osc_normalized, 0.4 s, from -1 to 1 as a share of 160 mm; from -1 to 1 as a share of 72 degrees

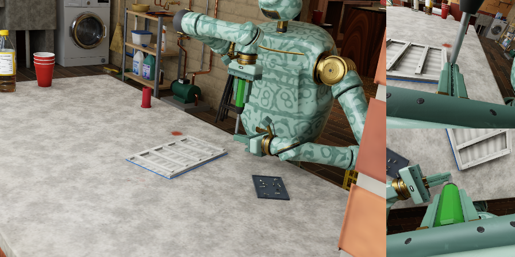R 396 62 979, 0 -1 -100, 0 -100 1, 31. L 399 70 839, 0 -99 -14, -100 0 0, 2. Base. Camera 1642 1023 1415, -69 -64 -34, -70 70 9

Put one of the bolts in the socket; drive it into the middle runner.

[-0.002, 0.001, 0.001, 0.003, 0.002, 0.000, 0.62, 0.003, 0.002, -0.009, -0.001, 0.002, -0.001, 0.72, 0.000, 0.000, 0.000]
